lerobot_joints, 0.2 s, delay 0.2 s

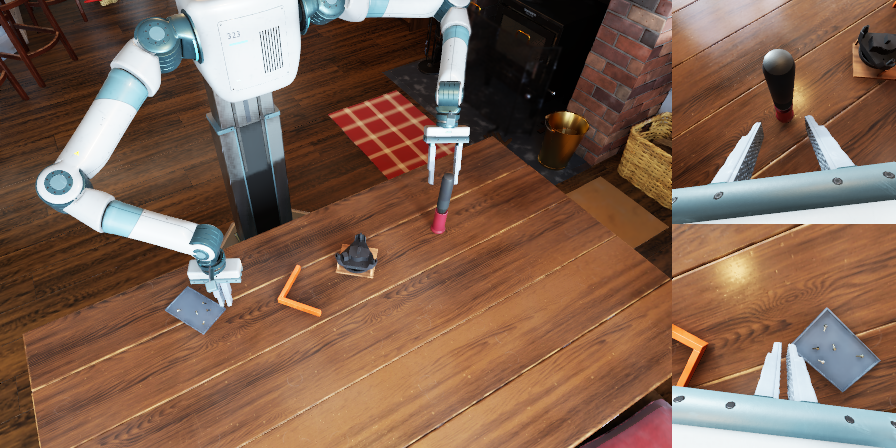R joints 56 54 -86 105 -116 72 81, 516 -330 62, -1 0 -100, -47 -89 0, 9. L joints 34 80 -62 119 61 -41 18, 509 410 161, 43 -26 -87, -46 -89 4, 64. Torso joints 833. Base. Camera 1318 -409 1220, -58 31 -75, 49 87 -2
{"right_j1.pos": 56.5, "right_j2.pos": 54.3, "right_j3.pos": -86.3, "right_j4.pos": 104.6, "right_j5.pos": -115.5, "right_j6.pos": 72.3, "right_j7.pos": 81.0, "right_grip.pos": 7, "left_j1.pos": 33.8, "left_j2.pos": 80.2, "left_j3.pos": -62.4, "left_j4.pos": 119.3, "left_j5.pos": 60.6, "left_j6.pos": -40.9, "left_j7.pos": 18.4, "left_grip.pos": 50, "t1.pos": 833.0, "forward.pos": 0.0, "left.pos": 0.0, "turn_left.pos": 0.0}

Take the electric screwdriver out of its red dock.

{"right_j1.pos": 53.8, "right_j2.pos": 59.4, "right_j3.pos": -86.1, "right_j4.pos": 99.7, "right_j5.pos": -113.7, "right_j6.pos": 66.6, "right_j7.pos": 70.0, "right_grip.pos": 8, "left_j1.pos": 33.2, "left_j2.pos": 79.8, "left_j3.pos": -62.9, "left_j4.pos": 118.8, "left_j5.pos": 58.5, "left_j6.pos": -40.1, "left_j7.pos": 16.6, "left_grip.pos": 50, "t1.pos": 833.0, "forward.pos": 0.0, "left.pos": -0.1, "turn_left.pos": 0.0}
